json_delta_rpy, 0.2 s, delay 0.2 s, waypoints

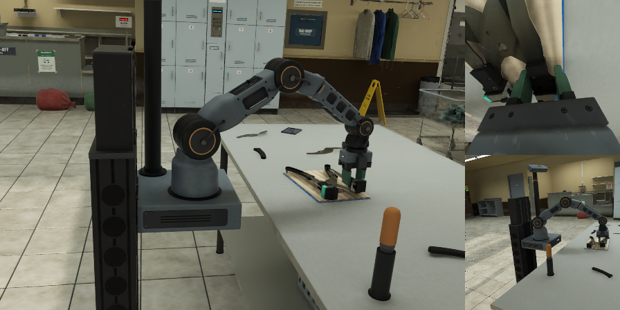R 609 111 52, 1 -1 -100, 99 11 1, 40. Base. Camera -87 -1257 567, 19 94 -29, 98 -18 5

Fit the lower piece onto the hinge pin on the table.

{"arm": {"position": {"x": 0.1, "y": 1.4, "z": -1.7}, "rotation": {"roll": 0.5, "pitch": 0.4, "yaw": 1.3}, "grip": 0.32}, "base": {"forward": -0.1, "left": 0.0, "turn_left": 0.0}}
